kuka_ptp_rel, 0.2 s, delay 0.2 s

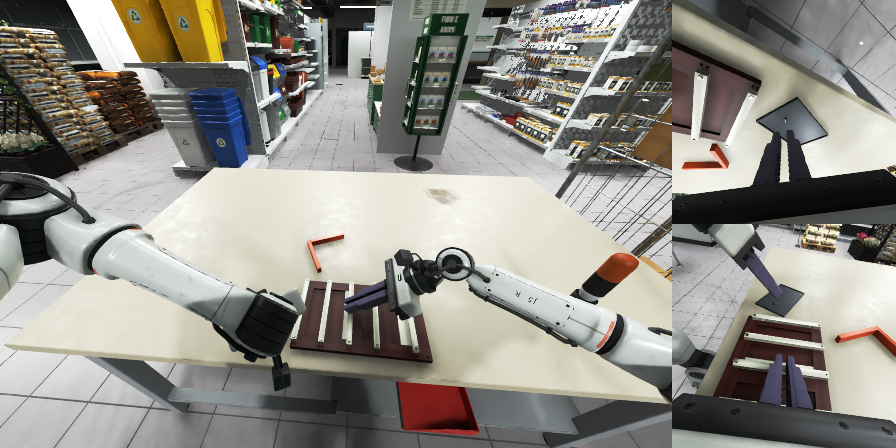R joints 55 39 -72 93 -80 50 -53, 471 -7 38, 2 75 -66, 100 -3 1, 7. L joints 94 28 -120 127 -131 94 -37, 430 189 53, 51 34 -79, -59 81 -4, 11. Torso joints 312. Base. Head 4 38. Camera 155 6 534, 79 6 -61, 7 -100 0

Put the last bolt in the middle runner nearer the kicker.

R: GRIP(8.6)
L: PTP_REL {A1 -0.65, A2 -0.18, A3 -0.48, A4 -0.62, A5 -0.75, A6 -0.39, A7 0.16}
